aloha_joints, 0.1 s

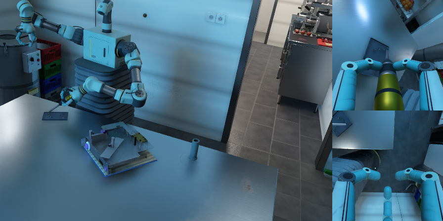R joints 121 70 -88 116 -125 148 -79, 355 -370 348, 0 0 -100, -34 -94 0, 36, tips 0 -26 133, 23 13 133, -22 13 133. L joints 49 42 -63 123 -134 62 -30, 449 22 106, 27 -72 -64, -2 -66 75, 28, tips 0 21 132, 19 -10 133, -21 -11 133. Torso joints 323. Base. Camera 1734 1353 1025, -80 -39 -46, -49 86 11
[0.853, 0.738, -1.094, 2.155, -2.343, 1.076, -0.518, 0.20, 0.000, 0.021, 0.132, 0.019, -0.010, 0.133, -0.021, -0.011, 0.133, 2.110, 1.219, -1.534, 2.018, -2.188, 2.578, -1.378, 0.25, 0.000, -0.026, 0.133, 0.023, 0.013, 0.133, -0.022, 0.013, 0.133, 0.323, 0.000, 0.000, 0.000]

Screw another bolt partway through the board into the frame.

[0.603, 0.828, -1.001, 2.103, -2.138, 0.685, -0.704, 0.10, 0.000, 0.005, 0.120, -0.003, 0.002, 0.113, 0.003, 0.001, 0.114, 2.102, 1.220, -1.533, 2.020, -2.187, 2.571, -1.374, 0.25, 0.000, -0.026, 0.133, 0.023, 0.014, 0.133, -0.022, 0.013, 0.133, 0.325, 0.000, 0.000, 0.000]
